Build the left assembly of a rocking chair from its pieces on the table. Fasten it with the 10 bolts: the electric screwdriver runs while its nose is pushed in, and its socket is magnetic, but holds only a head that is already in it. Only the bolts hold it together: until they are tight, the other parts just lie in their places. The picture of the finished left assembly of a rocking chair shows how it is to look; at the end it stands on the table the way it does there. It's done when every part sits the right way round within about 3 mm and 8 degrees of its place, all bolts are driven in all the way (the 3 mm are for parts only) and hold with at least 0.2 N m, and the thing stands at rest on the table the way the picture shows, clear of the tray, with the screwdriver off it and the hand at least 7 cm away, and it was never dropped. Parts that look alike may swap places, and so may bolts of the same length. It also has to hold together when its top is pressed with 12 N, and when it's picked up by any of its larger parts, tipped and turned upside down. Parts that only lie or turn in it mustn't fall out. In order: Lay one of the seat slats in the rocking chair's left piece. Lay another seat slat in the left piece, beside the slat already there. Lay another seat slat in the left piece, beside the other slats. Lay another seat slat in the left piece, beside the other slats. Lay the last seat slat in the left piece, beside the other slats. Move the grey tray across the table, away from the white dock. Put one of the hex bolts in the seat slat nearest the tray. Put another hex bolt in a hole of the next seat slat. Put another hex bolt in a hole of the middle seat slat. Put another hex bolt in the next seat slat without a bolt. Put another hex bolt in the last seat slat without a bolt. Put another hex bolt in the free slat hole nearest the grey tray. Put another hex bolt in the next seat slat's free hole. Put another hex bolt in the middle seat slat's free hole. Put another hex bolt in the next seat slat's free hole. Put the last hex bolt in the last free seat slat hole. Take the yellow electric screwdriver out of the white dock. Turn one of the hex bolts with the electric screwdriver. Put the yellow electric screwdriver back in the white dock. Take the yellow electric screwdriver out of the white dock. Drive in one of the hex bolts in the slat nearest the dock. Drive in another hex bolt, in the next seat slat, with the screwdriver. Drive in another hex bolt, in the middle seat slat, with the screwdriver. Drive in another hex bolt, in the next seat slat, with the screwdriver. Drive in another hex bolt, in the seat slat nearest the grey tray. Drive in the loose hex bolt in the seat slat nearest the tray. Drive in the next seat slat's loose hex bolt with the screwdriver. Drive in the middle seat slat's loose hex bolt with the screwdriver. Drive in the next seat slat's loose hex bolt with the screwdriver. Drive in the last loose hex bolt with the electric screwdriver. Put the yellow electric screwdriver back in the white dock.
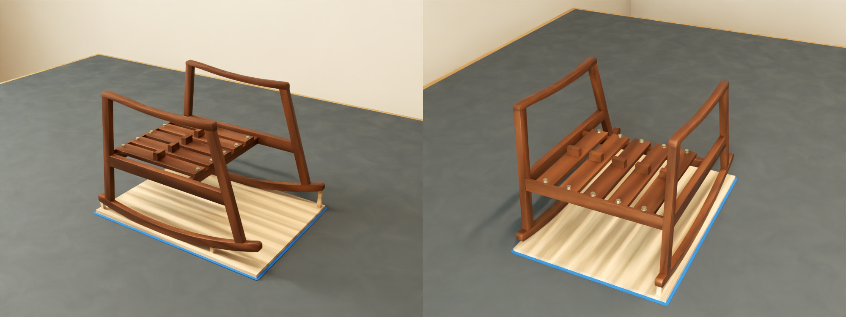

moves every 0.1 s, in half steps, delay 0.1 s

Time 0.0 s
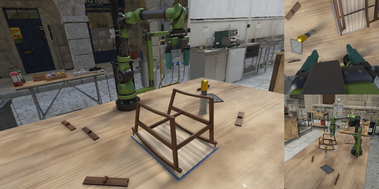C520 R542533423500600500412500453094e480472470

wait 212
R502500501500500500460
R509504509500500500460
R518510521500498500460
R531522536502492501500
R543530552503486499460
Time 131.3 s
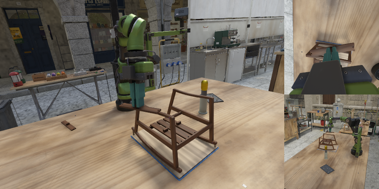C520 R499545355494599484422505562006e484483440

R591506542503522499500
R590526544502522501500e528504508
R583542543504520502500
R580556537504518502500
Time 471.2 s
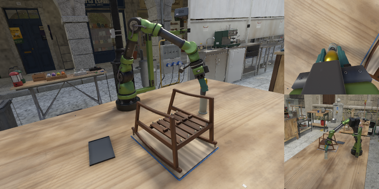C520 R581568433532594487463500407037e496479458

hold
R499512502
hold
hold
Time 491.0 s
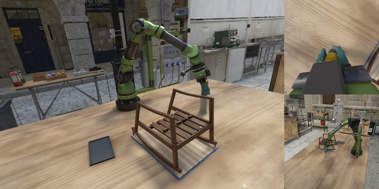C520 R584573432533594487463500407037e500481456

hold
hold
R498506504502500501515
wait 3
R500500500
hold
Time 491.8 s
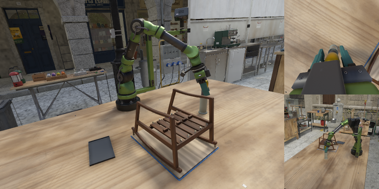C520 R584574433532594488463501407052e500481456

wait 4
R498498499
R497492501
R495490502
R495490502
R496494503
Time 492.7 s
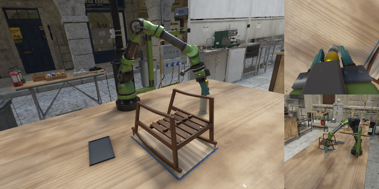C520 R583572433532594488463501407052e498480457

R499496502
R499496502
hold
R498498499
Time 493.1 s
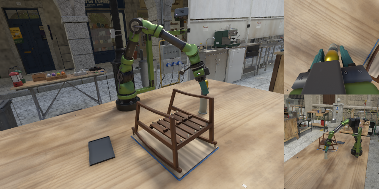C520 R582571433532594488463501407052e498480457

hold
hold
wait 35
R500500500498500499460
R500500500498500499460
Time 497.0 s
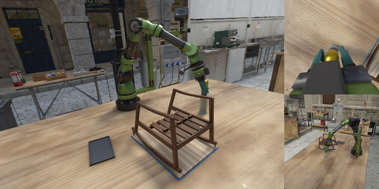C520 R582571433532594488463501407052e498480458

R500500500500500500460
hold
R500500500500500500490
R500500500500500500490
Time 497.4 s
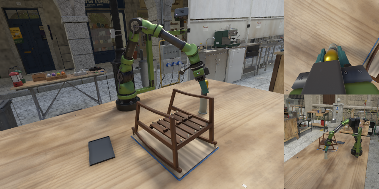C520 R582571433532594487463500407038e498480458

R500500500500500500490
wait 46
R500490500
R499474502
R499446502
R498418499
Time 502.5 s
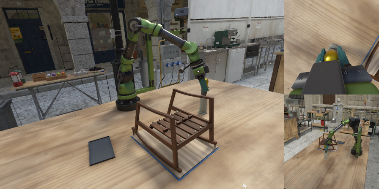C520 R582565433532594488463500407038e495478459

R498408499
R499412497
R499420488
R495428475
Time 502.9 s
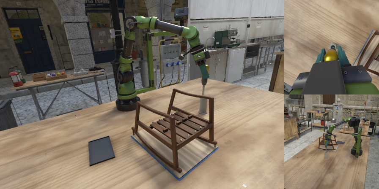C520 R581546432532594487463500407038e491476462

R486436457496502503500
R476438438493506505500
R465440423489510508500
R457444417484514510500
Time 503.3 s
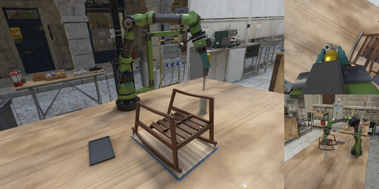C520 R576533420528594482459495409038e489476462

R454448415481518510500
R452452414484520510500
R450456413488520505500
R450460413490520502500
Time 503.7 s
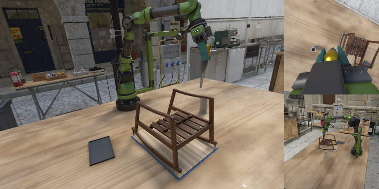C520 R566522401519593468447482417038e489476460

R451466412494520499500
R455476409497522496500
R463488406502522492500
R470504406506520489500
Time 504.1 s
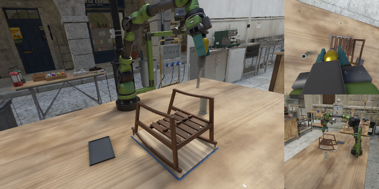C520 R556517381516592464434482427038e490478453

R479526410509520487500
R494550420515520485500
R504562437514516487500e509536439
R506564458512512490500
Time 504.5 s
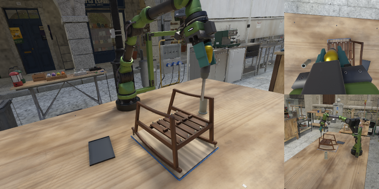C520 R554527364520593470424496436038e493486440

R505554478
R505540491504502497500
R502526496501502498500
R500516500
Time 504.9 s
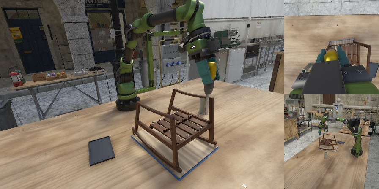C520 R555536361522594473421500438038e493488436

R500512500
R500510500
R500508500
hold
